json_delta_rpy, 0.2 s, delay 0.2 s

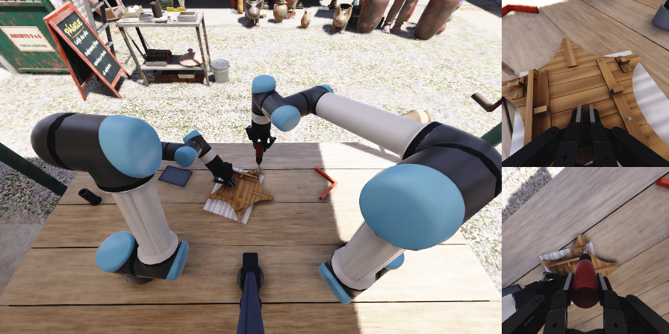R 472 -44 234, -2 0 -100, -57 -82 1, 34. L 410 94 42, -40 -58 -71, -82 57 0, 8. Camera -87 -1 855, 59 0 -81, -1 -100 0

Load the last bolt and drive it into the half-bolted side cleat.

{"right": {"position": {"x": 0.2, "y": 0.1, "z": -5.8}, "grip": 0.00}, "left": {"grip": 0.11}}
